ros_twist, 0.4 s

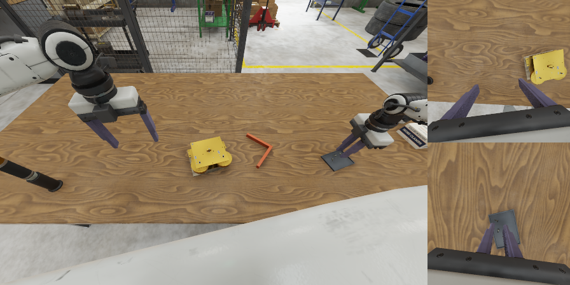R 358 -631 36, -1 -4 -100, -97 24 0, 24. L 459 166 209, 0 0 -100, 0 -100 0, 110. Base. Head -12 54. Camera 142 -15 571, 58 -12 -81, -21 -98 0

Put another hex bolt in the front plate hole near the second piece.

right_twist: {linear: {x: 0.002, y: 0.004, z: -0.031}, angular: {x: 0.00, y: 0.00, z: 0.04}}
right_gripper: {position: 0.014}
left_twist: {linear: {x: 0.000, y: 0.000, z: 0.000}, angular: {x: 0.00, y: 0.00, z: 0.00}}
left_gripper: {position: 0.110}
cmd_vel: {linear: {x: 0.000, y: 0.000}, angular: {z: 0.000}}
head: {pan: 0.00, tilt: 0.00}
